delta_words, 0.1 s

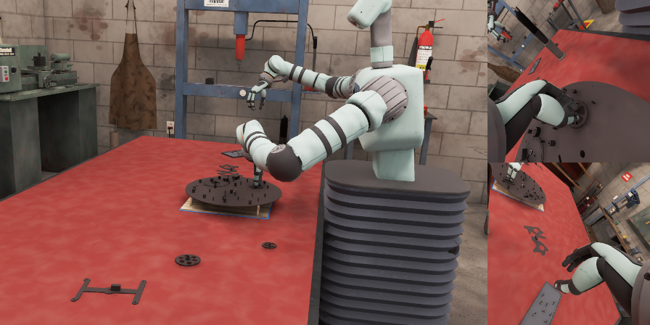R 70 269 2026, 0 100 0, -82 0 -58, 27, tips 13 20 105, 20 59 106, 5 59 105. L 66 445 1482, 3 100 -2, -15 -1 -99, 1, tips 12 -30 104, 20 -45 105, 5 -44 105. Base. Camera 501, 1 25 97, 100 -5 0

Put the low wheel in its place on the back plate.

R right 0 tipaway 0 open 1t500500500i500500500m500500500 L right 0 open 4t500502500i500497500m500497500
